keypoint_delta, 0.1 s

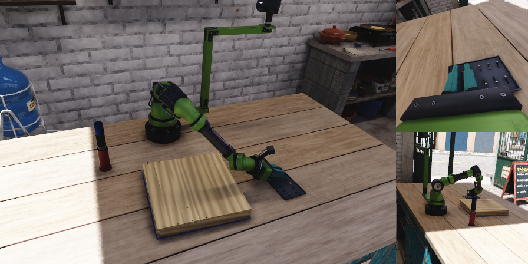R 350 717 842, 84 45 32, 36 0 -93, 14. Camera 751, 3 55 84, 100 -5 0

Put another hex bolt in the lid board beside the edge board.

R510507507501499497500499497
